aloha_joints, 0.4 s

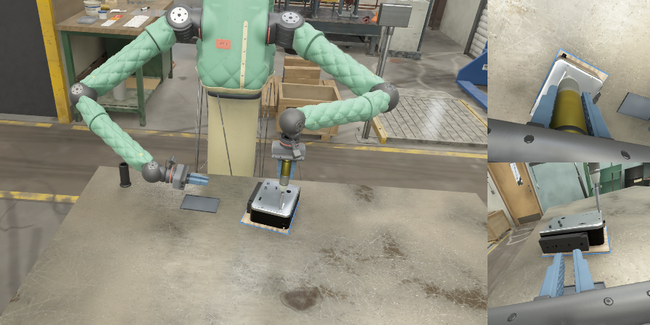R joints 43 50 -77 101 -24 36 -110, 645 -62 115, 0 99 -13, 100 0 0, 14. L joints 65 48 -72 105 74 -93 54, 763 235 245, 0 -1 -100, 0 -100 1, 33. Torso joints 799. Base. Camera 2036 102 1041, -86 -1 -51, -4 100 5
[1.140, 0.833, -1.248, 1.831, 1.287, -1.627, 0.938, 0.30, 0.743, 0.866, -1.350, 1.770, -0.415, 0.636, -1.911, 0.13, 0.799, 0.000, 0.000, 0.000]

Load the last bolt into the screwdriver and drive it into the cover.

[1.133, 0.831, -1.251, 1.825, 1.279, -1.621, 0.934, 0.00, 0.743, 0.865, -1.350, 1.768, -0.415, 0.637, -1.911, 0.13, 0.800, 0.000, 0.000, 0.000]
